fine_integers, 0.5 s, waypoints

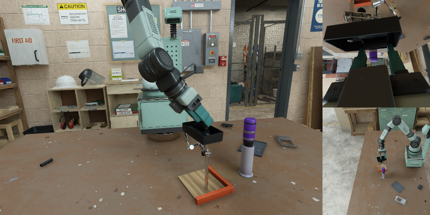R 412 94 220, -11 64 -76, -96 -27 -8, 48. Camera 917 -73 391, -97 7 -24, 8 100 -4
41165,9375,22001,-20715,15293,6834,4764

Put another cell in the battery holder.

40930,9318,21795,-20726,15303,6969,3765
